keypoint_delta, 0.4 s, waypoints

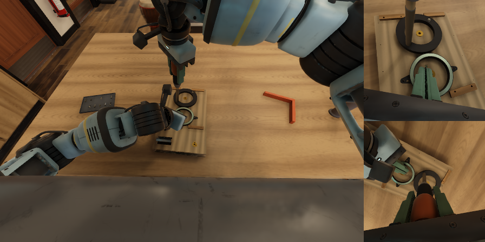R -17 280 343, -1 100 10, -55 -9 83, 36. L -12 424 285, 34 75 57, 86 0 -51, 2. Base. Camera 473, 0 86 52, 100 0 0

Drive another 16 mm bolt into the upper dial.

R512501505473497535500503461 L499513503492505498499505493 B500500500
